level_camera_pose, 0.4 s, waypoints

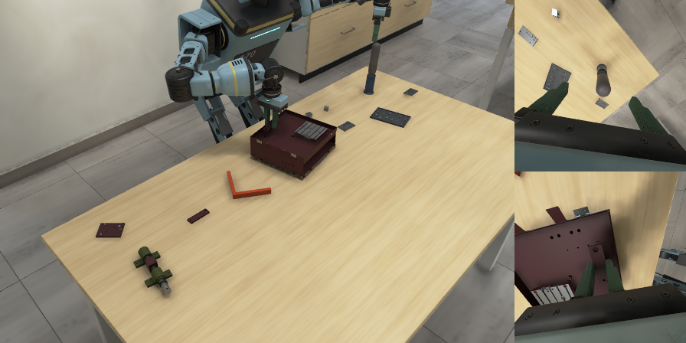R 48 884 1401, 0 100 0, -81 0 59, 21. L 504 723 1859, 0 100 0, 28 0 96, 110. Base. Camera 1768, 0 62 78, 100 0 0
R512721600500600500419500559021 L626681715500600500528500596110 B500500500

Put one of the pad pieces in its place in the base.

R512722600500600500419500559000
